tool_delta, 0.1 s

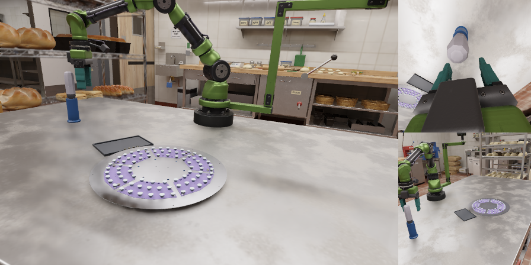R -427 118 904, 0 100 0, -16 0 99, 66. Camera 263, 2 30 95, 100 -5 0

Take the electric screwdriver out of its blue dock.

R516500501500501500500
